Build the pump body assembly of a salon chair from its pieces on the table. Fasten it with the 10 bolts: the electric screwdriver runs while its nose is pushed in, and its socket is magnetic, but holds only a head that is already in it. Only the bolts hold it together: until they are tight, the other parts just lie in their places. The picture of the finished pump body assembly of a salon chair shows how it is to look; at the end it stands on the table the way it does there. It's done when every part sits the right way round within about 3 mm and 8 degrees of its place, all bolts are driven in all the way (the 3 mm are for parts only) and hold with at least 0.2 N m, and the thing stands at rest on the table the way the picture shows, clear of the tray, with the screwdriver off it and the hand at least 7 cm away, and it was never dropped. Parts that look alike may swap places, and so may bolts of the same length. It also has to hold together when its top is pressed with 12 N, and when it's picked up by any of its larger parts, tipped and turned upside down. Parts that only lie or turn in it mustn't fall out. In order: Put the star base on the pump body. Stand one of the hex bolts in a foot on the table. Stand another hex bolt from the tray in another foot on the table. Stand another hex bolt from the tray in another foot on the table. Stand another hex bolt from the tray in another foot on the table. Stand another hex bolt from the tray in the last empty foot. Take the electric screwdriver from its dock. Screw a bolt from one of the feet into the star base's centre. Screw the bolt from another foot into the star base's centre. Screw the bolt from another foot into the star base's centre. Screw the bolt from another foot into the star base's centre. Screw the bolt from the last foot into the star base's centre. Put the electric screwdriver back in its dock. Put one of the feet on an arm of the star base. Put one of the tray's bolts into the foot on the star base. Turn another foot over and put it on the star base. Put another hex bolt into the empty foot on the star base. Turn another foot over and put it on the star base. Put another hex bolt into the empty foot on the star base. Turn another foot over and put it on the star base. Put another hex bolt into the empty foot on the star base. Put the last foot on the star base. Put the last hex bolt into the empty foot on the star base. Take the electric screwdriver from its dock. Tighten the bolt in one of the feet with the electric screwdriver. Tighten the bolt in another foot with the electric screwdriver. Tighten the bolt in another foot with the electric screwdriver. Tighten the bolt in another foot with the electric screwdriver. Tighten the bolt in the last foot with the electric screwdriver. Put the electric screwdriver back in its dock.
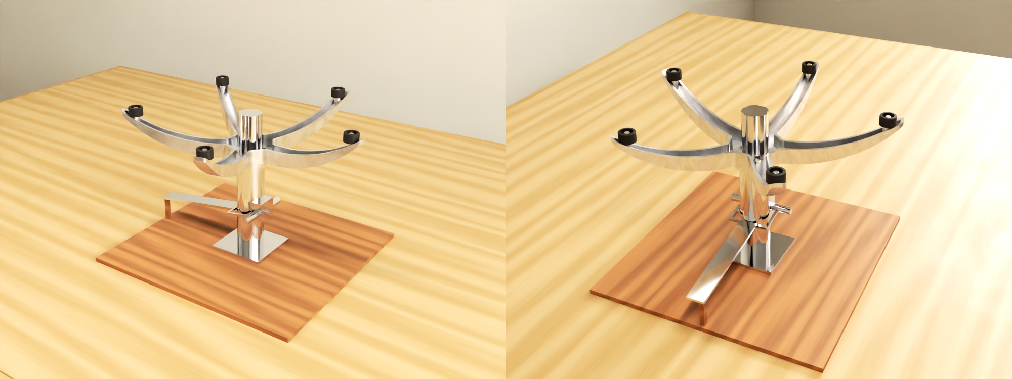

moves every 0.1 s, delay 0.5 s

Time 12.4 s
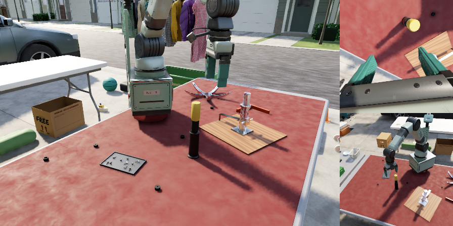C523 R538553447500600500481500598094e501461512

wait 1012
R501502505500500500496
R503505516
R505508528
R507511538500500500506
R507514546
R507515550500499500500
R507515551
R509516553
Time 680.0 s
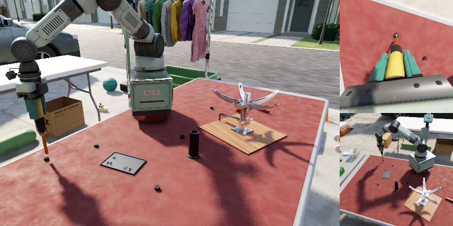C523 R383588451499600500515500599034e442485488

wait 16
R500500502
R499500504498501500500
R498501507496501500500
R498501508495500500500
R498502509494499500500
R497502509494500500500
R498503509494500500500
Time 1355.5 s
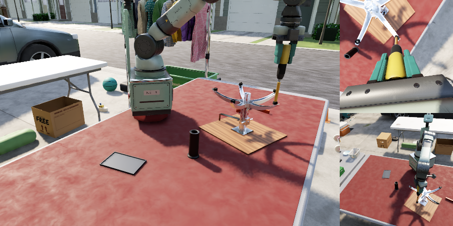C523 R607544484500600500600500502034e539478528

hold
hold
hold
hold
hold
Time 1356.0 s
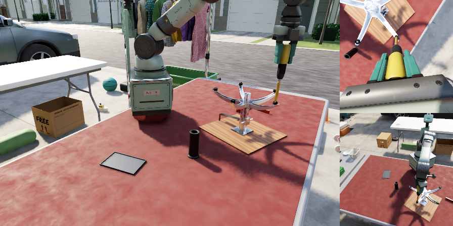C523 R607544483500600500600500502034e539478528

hold
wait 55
R501499501
hold
hold
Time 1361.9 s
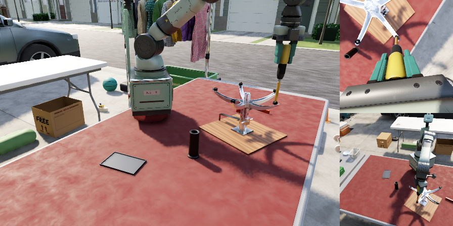C523 R607544483500600500600500502034e539478528

hold
hold
hold
hold
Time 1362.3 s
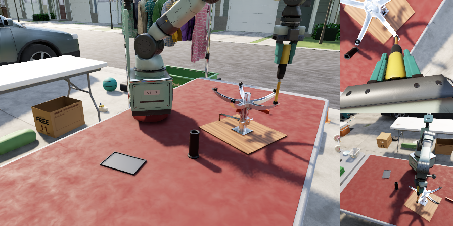C523 R607544484500600500600500502034e539478528

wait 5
R500500499501500500500
hold
hold
R500499500
hold
hold
hold
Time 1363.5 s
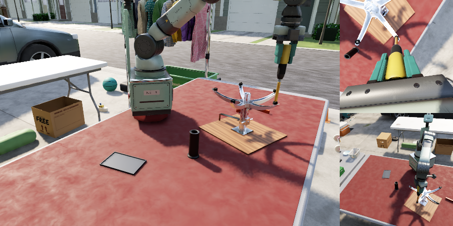C523 R607544483500600500600500502034e539478528

hold
hold
hold
hold
R500501500
R500502500
R500504500
R500505500
R500505500
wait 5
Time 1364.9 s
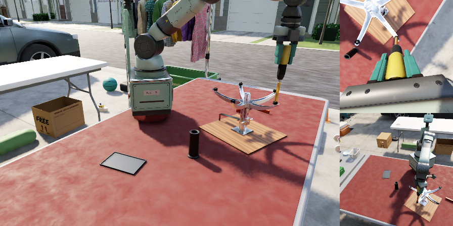C523 R607545483500600500600500502034e539479528

R500504500
R500505500
hold
hold
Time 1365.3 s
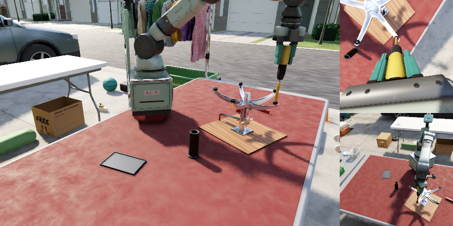C523 R607545483500600500600500502034e539479528

R500505500
hold
hold
hold
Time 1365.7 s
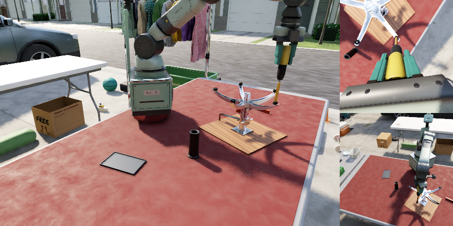C523 R607545483500600500600500502034e539479528

R500505500
hold
R500505500
hold
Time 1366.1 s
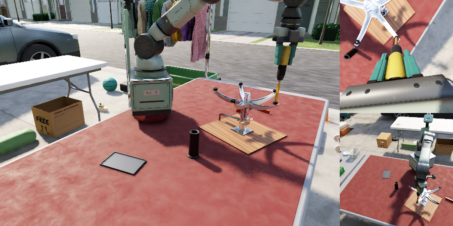C523 R607545483500600500600500502034e539479528

R500505500
hold
hold
R500505500
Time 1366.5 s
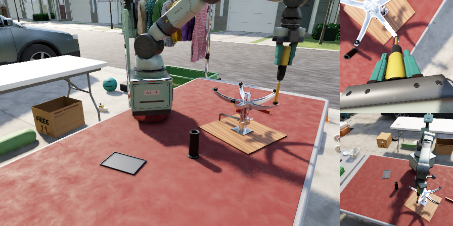C523 R607545483500600500600500502034e539479528

hold
R500505500
hold
R500505500
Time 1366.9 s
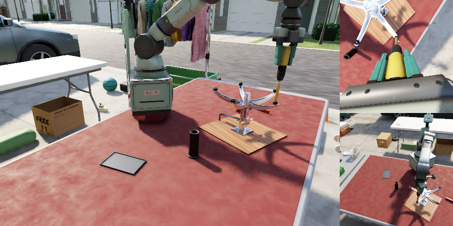C523 R607546483500600500600500502034e539479528

hold
R500505500
hold
R500505500
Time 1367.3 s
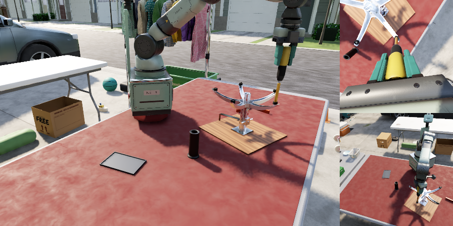C523 R607546483500600500600500502034e539479528

hold
R500505500
hold
R500505500
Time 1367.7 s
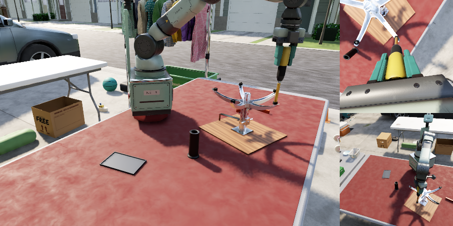C523 R607546483500600500600500502034e539479528

hold
R500506500
R500505500
hold
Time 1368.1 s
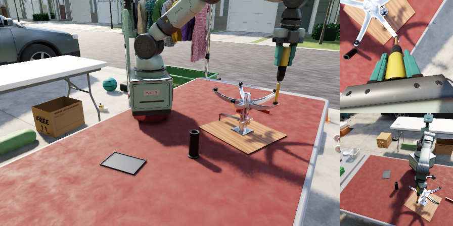C523 R607546483500600500600500502034e539479528

R500505500
hold
hold
hold
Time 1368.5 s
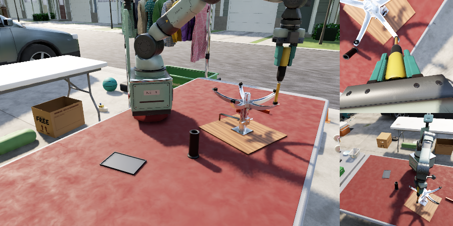C523 R607546483500600500600500503034e540479528

hold
hold
hold
hold
Re503501504
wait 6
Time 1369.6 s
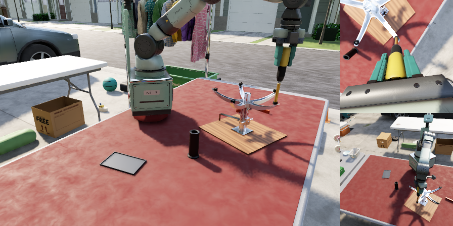C523 R607546483500600500600500502034e540479528

hold
hold
hold
hold
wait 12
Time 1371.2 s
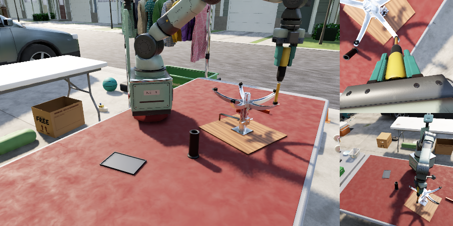C523 R607546483500600500600500502034e540479529

hold
hold
hold
hold
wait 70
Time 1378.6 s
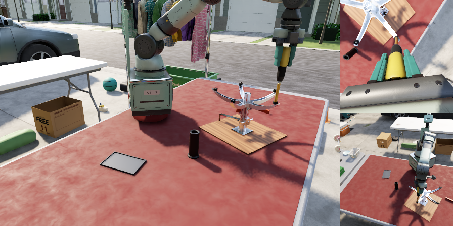C523 R607546483500600500600500502034e540479529

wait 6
R500503501
R500500501
R500497501
R501493501
R501488503500499500500
R503483507500498500500
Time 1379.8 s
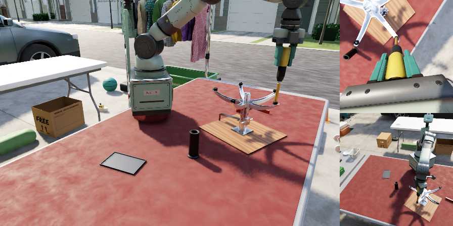C523 R607546483500600500600500502034e540479529

R507483515500496500500
R511484525500494500500
R515487534500491500500
R518490540500489500500
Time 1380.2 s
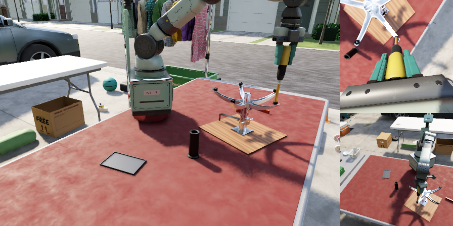C523 R608545484500600500600500502034e540479529

R521491544500488500500
R521492544500488500500
R520494543500488500500
R517498538500490500500
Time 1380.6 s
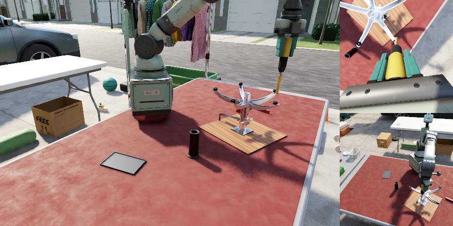C523 R611538491500600500600500509034e540478531

R512504528500493500500
R509509520500495500500
R505512509500497499500
R502513503
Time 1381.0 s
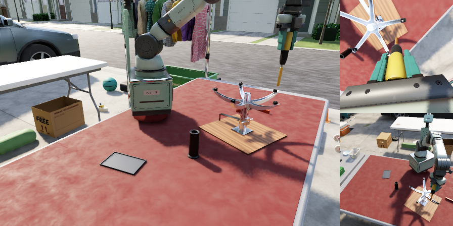C523 R619535509500600500597500526034e543478538

R500510500
R500505501
hold
R500500500
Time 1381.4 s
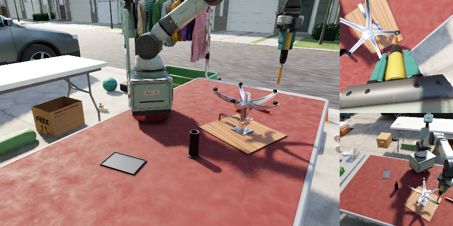C523 R624537520500600500594500535034e545480543

hold
hold
hold
hold
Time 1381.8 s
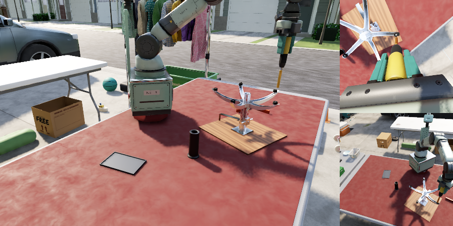C523 R624541521501600500593500536034e545480544

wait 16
R500499501
R500500502
R500501503
R499502503
R498502503
R498502503
R499502503
R499501503
